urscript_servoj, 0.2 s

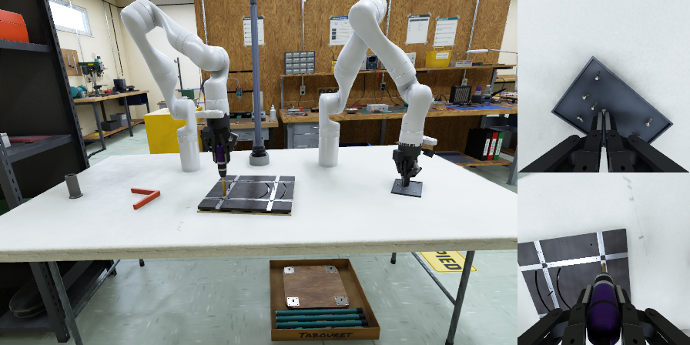R joints -6 38 -56 99 36 62 102, 441 -115 169, 0 0 -100, -27 -96 0, 31. L joints -8 42 42 121 -50 36 -15, 362 554 28, 0 0 -100, 98 18 0, 1. Camera 1373 41 430, -94 -3 -33, -2 100 -4
servoj([-0.1037, 0.6668, -0.9823, 1.7296, 0.6217, 1.0876, 1.7811]) # right
rq_move(163) # right
servoj([-0.1324, 0.7368, 0.7293, 2.1140, -0.8732, 0.6260, -0.2628]) # left
rq_move(252) # left

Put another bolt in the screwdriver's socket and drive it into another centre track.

servoj([-0.1060, 0.6652, -0.9824, 1.7306, 0.6220, 1.0870, 1.7827]) # right
rq_move(192) # right
servoj([-0.1338, 0.7380, 0.7265, 2.1151, -0.8766, 0.6227, -0.2597]) # left
rq_move(255) # left
